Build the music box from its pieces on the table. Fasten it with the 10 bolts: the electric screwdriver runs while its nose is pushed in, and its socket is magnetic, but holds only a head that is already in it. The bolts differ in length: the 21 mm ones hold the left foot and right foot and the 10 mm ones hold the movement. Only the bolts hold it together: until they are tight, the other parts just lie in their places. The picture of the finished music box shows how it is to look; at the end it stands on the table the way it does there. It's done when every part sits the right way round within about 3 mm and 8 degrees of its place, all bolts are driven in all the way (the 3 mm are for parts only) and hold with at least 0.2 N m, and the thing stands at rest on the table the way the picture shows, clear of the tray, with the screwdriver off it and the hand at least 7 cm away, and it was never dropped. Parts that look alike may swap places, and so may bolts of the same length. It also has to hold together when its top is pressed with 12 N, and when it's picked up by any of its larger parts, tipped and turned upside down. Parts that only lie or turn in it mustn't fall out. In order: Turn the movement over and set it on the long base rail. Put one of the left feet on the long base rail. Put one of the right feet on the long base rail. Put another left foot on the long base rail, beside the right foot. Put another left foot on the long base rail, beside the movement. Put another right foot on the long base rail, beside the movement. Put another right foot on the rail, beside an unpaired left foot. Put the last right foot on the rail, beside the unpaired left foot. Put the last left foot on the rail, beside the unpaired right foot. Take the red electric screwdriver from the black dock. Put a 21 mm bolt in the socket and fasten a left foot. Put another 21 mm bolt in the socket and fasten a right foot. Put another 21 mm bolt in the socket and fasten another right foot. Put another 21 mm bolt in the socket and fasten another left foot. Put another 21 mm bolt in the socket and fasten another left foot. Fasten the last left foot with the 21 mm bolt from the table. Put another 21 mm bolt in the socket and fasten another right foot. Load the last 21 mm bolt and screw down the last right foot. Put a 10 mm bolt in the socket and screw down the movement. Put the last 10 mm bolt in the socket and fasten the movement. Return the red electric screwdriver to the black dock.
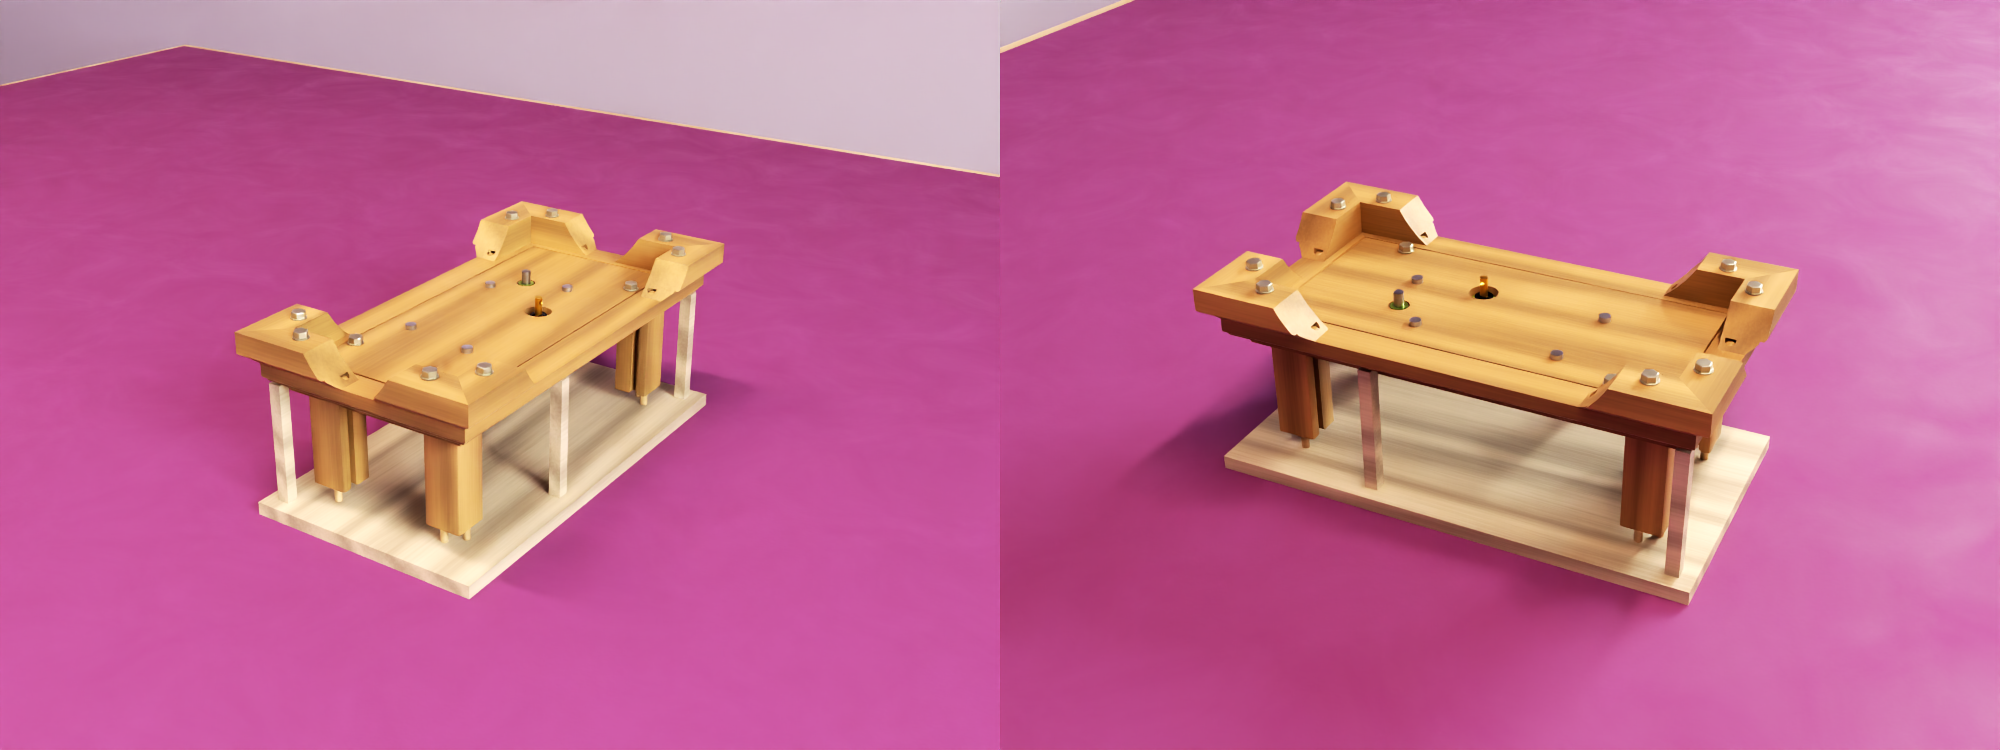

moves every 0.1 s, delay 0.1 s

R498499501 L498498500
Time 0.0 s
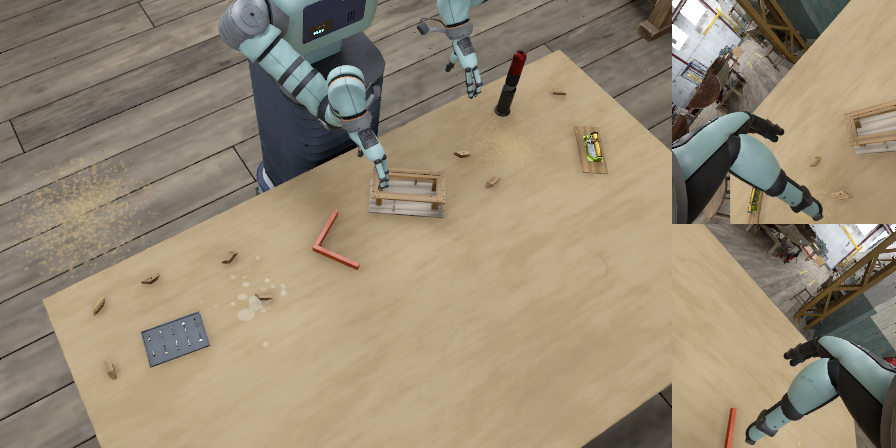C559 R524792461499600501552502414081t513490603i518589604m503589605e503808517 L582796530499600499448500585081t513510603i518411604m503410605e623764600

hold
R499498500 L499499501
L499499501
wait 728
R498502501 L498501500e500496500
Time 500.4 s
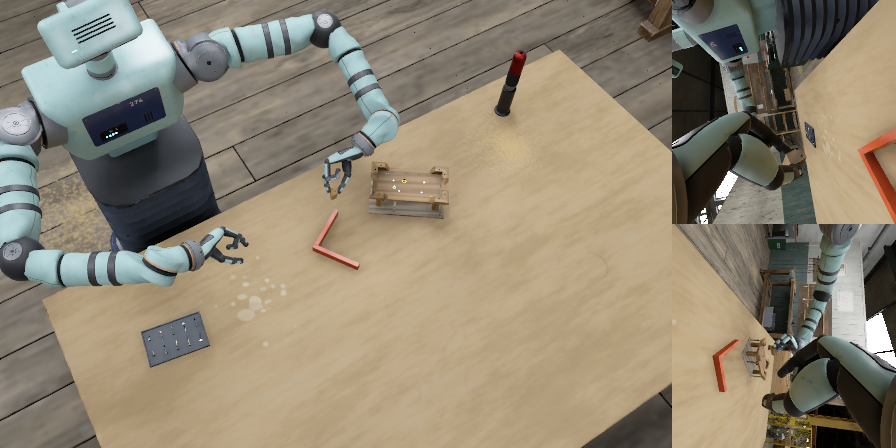C559 R451819422573569497525478594015t512520605i513559606m505536562e342793405 L505834476486564425598518497005t513473604i514449605m505463553e496784564

L535510525517503491500
L532513522517504491500
L527515518517504492500
L518517511515503493500
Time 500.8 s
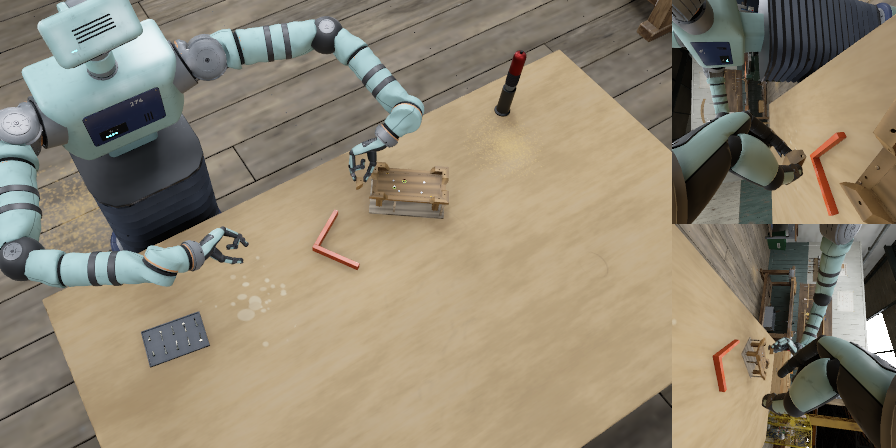C559 R451819422573569497525478594015t512520605i513559606m505536562e342793405 L521839488491582443600507495005t513473604i513449605m505463553e498785558

L510517505511502494500
L504516503507502496500
L500515502
L499509501
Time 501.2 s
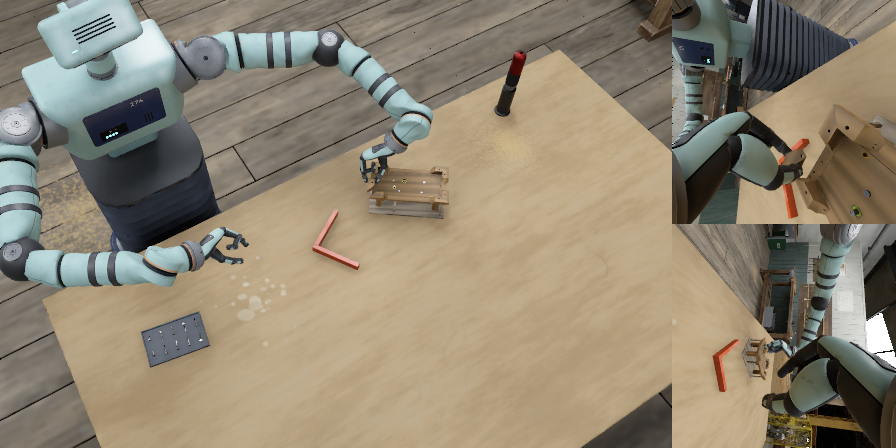C559 R451819422573569497525478594015t512520605i513559606m505536562e342793405 L527848491496591458600501491005t513473604i513449605m505463553e499788551

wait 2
L498498500
hold
L498498500
hold
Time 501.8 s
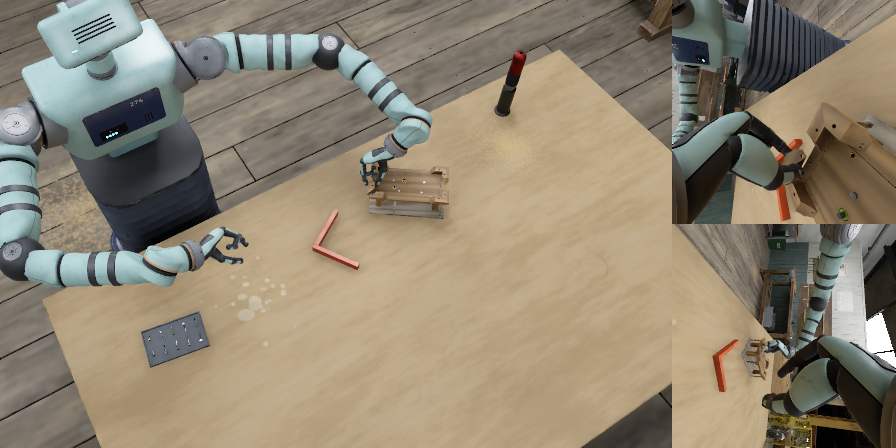C559 R451819422573569497525478594015t512520605i513559606m505536562e342793405 L528851491496591459600500491005t513473604i513449605m505463553e499789550

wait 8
L499499500498499500500
L502502499495499500500
L502502499495499499500
L500500500497499499500
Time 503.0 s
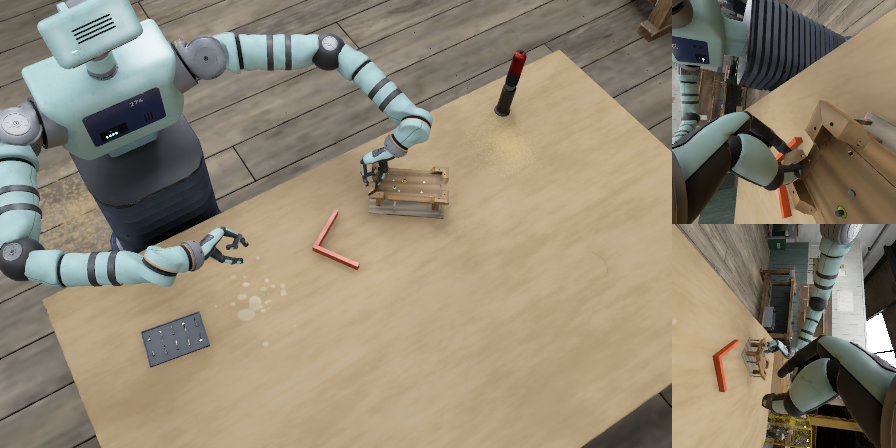C559 R451819422573569497525478594015t512520605i513559606m505536562e342793405 L528851491496589455600500492005t513473604i513449605m505463553e499790550

hold
hold
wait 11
L498498500t500491497
hold
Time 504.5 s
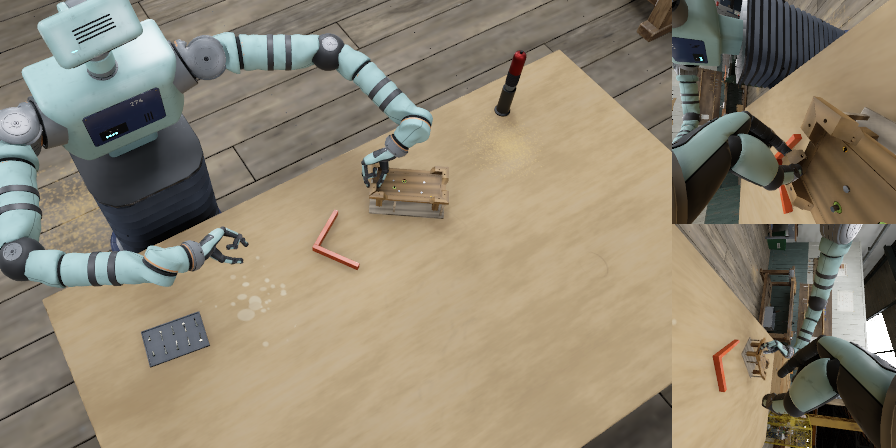C559 R451819422573569497525478594015t512520605i513559606m505536562e342793405 L529852491497588453600499493005t513473604i513449605m505463553e499791551

L499499499500501500500
L499500499
hold
L498500500
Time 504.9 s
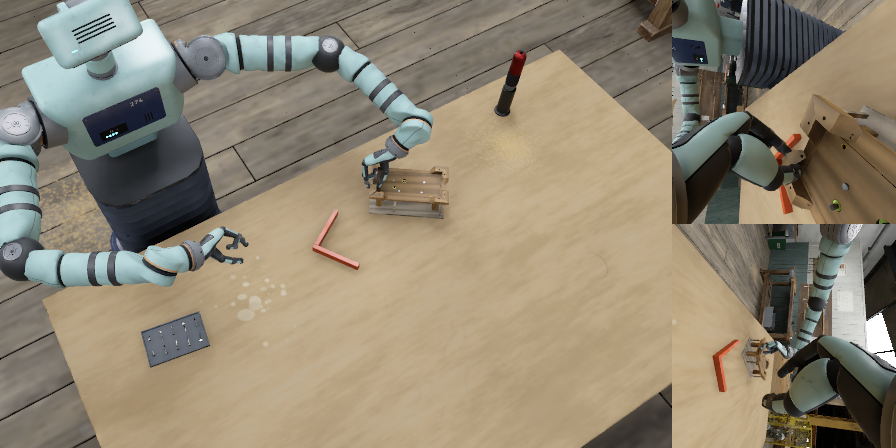C559 R451819422573569497525478594015t512520605i513559606m505536562e342793405 L529852490497588453600499492005t513473604i513449605m505463553e499791550

Li501508497
L497500500
Ri500501500 L497500499
L498500499i501507498
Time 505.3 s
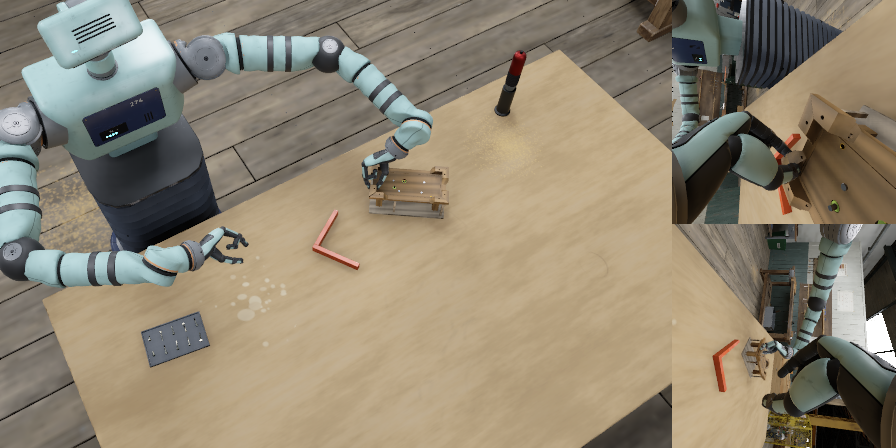C559 R451819422573569497525478594015t512520605i513559606m505536562e342793405 L529853490497588453600499492002t512471603i513451604m505463553e499792550

Lt502492498
L498501500
L499501500
L499501500
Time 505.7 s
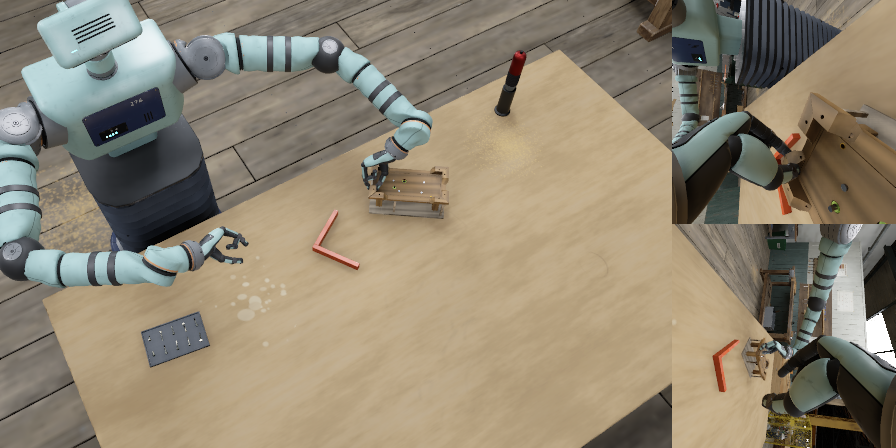C559 R451819422573569497525478594016t512520605i513559606m505536562e342793405 L529853490497588453600499492001t512471603i513451605m505463553e499792549

L499502500i501508497
L499498500
hold
hold
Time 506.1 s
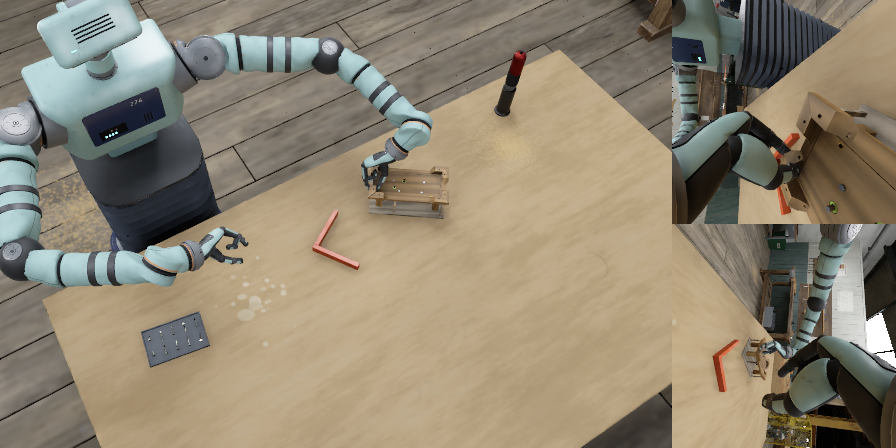C559 R451819422573569497525478594016t512520605i513559606m505536562e342793405 L529853490497588453600499492002t512471603i513451605m505463553e499792549

hold
hold
hold
hold
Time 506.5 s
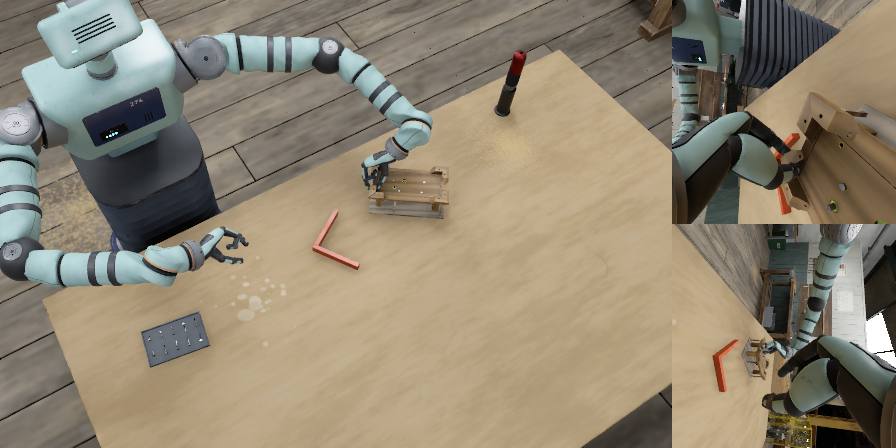C559 R451819422573569497525478594016t512520605i513559606m505536562e342793405 L529853490497588453600499492002t513471603i513451605m505463553e499792549

hold
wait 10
L498497500
L498496500
L499496502499499502500
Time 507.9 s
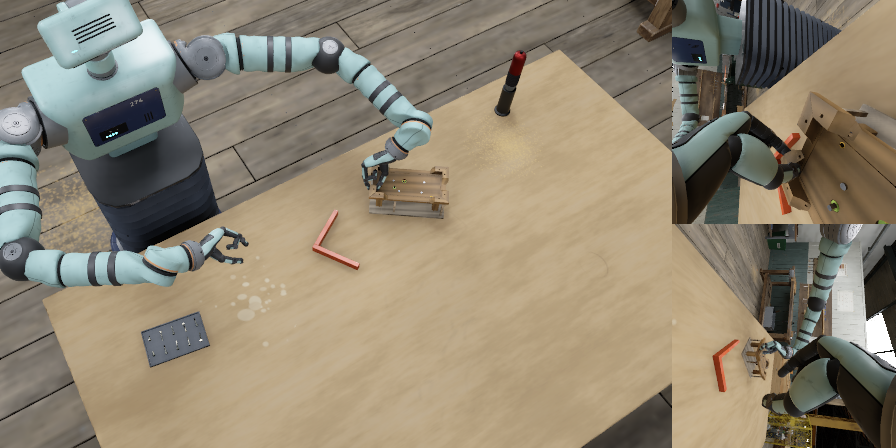C559 R451819422573569497525478594016t512520605i513559606m505536562e342793405 L529853490497588453600499492002t513471603i513451605m505463553e499792549

L499497503499498504500
L499499502
hold
L498499500
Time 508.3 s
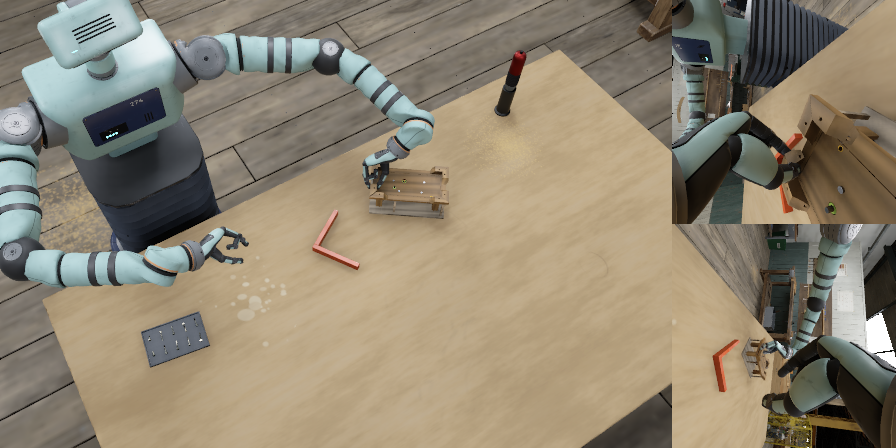C559 R451819422573569497525478594016t512520605i513559606m505536562e342793405 L529853490494588452600503494002t513471603i513451604m505463553e499792549

L498499499
L498499500
L497500500
hold
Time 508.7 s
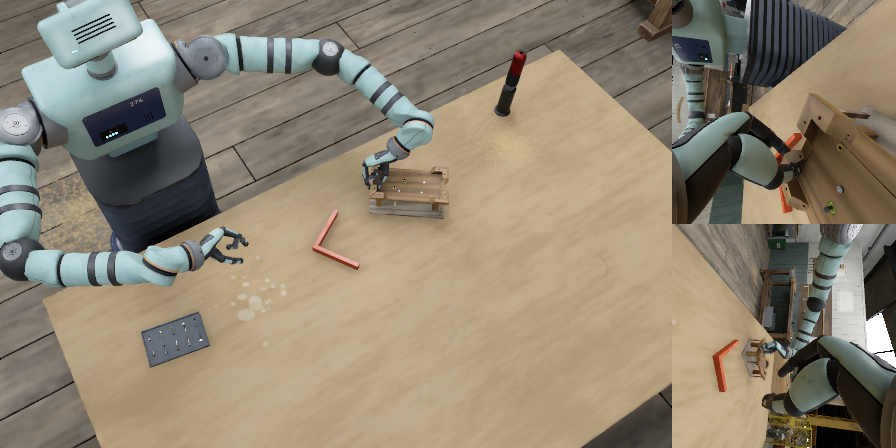C559 R451819422573569497525478594016t512520605i513559606m505536562e342793405 L529853490494588452600503494002t513471603i513451604m505463553e499793548

hold
L499500501500499500500
hold
L498500501
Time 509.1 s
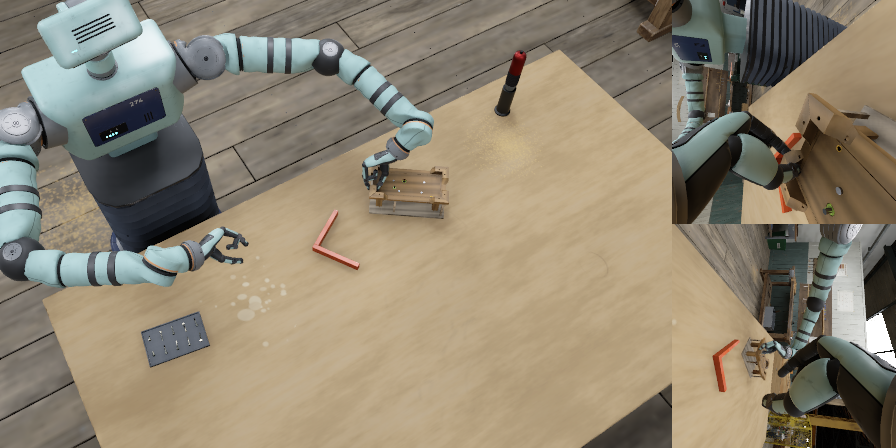C559 R451819422573569497525478594016t512520605i513559606m505536562e342793405 L529854490495588452600503494002t512471603i513451605m505463553e499793549

L498501500
L498502500
L498498500
hold
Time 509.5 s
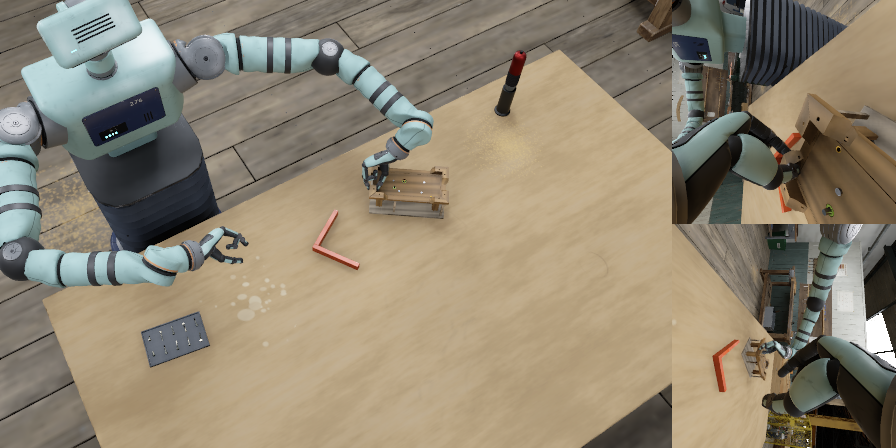C559 R451819422573568497525478594016t512520605i513559606m505536562e342793405 L529854490495588452600503495002t512471603i513451605m505463553e499793549

hold
Lt502492498
hold
hold
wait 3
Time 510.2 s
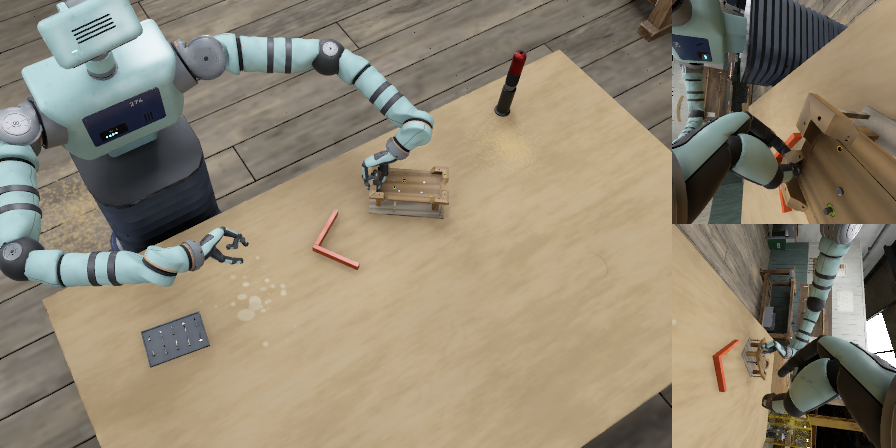C559 R451819422573569497525478594016t512520605i513559606m505536562e342793405 L529854490495588452600503494002t512471604i513451604m505463553e499793549

hold
hold
hold
Li501508498
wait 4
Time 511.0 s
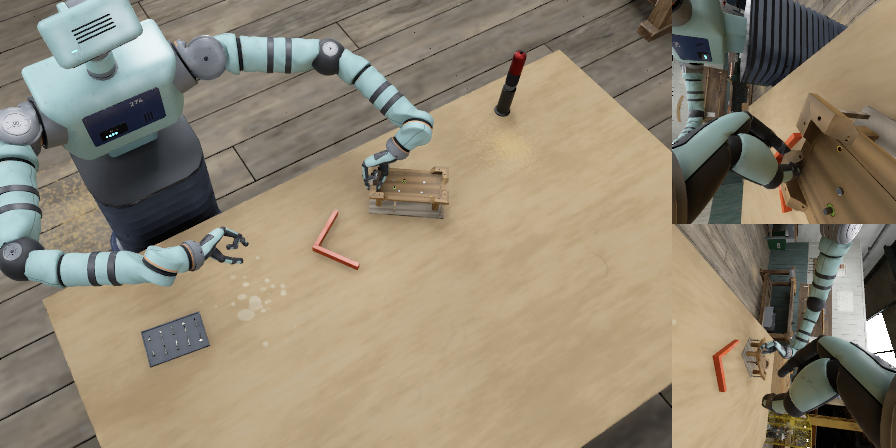C559 R451819422573569497525478594016t512520605i513559606m505536562e342793405 L529854490495588452600503494002t512471604i513451605m505463553e499793549

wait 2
Lt502495498i501505498
Lt500499500i500501500
Lt500501500i500499500
Lt500502500i500499500
Lt500504500i499496500m500500501
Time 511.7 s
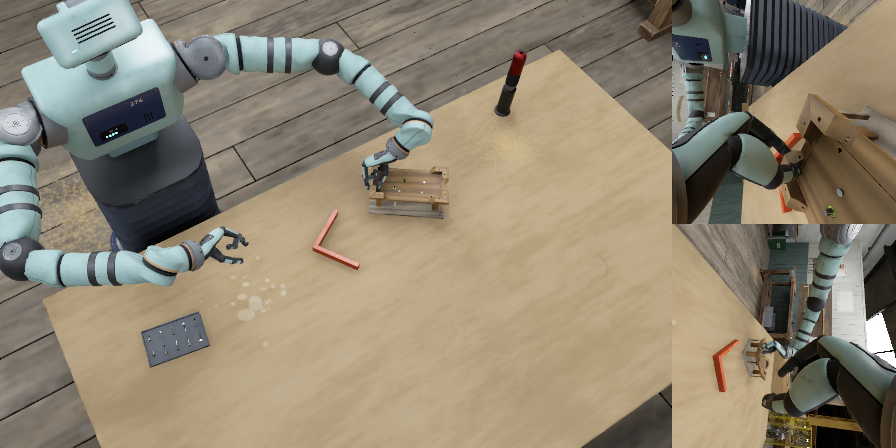C559 R451819422573569497525478594016t512520605i513560606m505536562e342793405 L529854490495588452600503494003t512472604i513450605m505463553e499793549

Lt500505500i499495500
Lt501508501i500494500m500501503
Lt501509501i500495500m500500505
Lt501509501m500501506
